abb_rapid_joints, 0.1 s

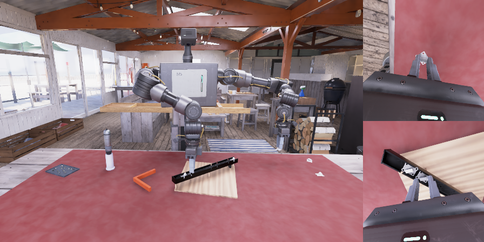R joints 88 2 -116 86 -64 0 103, 498 -39 78, 0 0 -100, -95 32 0, 23. L joints 5 81 -22 118 -79 -16 20, 309 522 94, 1 0 -100, 99 -15 1, 17. Torso joints 769. Base. Camera 1359 -187 527, -96 11 -24, 11 99 0
T_ROB_R: MoveAbsJ [87.6,1.8,-115.8,85.7,-64.0,-0.4,103.0], vmax, fine, tool0;
T_ROB_R: g_MoveTo 23.4;
T_ROB_L: MoveAbsJ [5.3,80.9,-21.8,117.6,-78.9,-16.2,19.5], vmax, fine, tool0;
T_ROB_L: g_MoveTo 17.5;
Set_torso [769.3];
Set_base [0.0,0.0,0.0];

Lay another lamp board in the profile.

T_ROB_R: MoveAbsJ [87.9,2.0,-115.6,86.1,-64.2,-0.3,103.2], vmax, fine, tool0;
T_ROB_L: MoveAbsJ [21.0,80.0,-33.6,122.2,-84.2,-14.5,26.7], vmax, fine, tool0;
T_ROB_L: g_MoveTo 16.3;
Set_torso [767.9];
Set_base [0.1,0.0,0.0];
